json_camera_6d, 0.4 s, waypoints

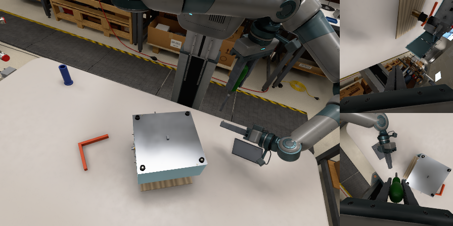R 219 -97 638, -14 62 77, -86 30 -40, 35. L 239 52 833, -70 -29 65, -62 -18 -76, 2. Base. Camera 805, 13 -62 -77
{"right": {"position": [0.219, -0.097, 0.638], "rotation": [0.484, 0.720, -0.498, -0.865, 0.305, -0.399], "gripper": 0.035}, "left": {"position": [0.239, 0.052, 0.833], "rotation": [-0.342, 0.938, 0.054, -0.624, -0.183, -0.759], "gripper": 0.002}, "base": [0.000, 0.000, 0.000]}

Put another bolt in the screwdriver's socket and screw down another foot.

{"right": {"position": [0.223, -0.099, 0.664], "rotation": [0.482, 0.723, -0.495, -0.867, 0.312, -0.389], "gripper": 0.025}, "left": {"position": [0.214, 0.031, 0.807], "rotation": [-0.033, 0.789, 0.613, -0.686, 0.428, -0.588], "gripper": 0.000}, "base": [0.000, 0.000, 0.000]}
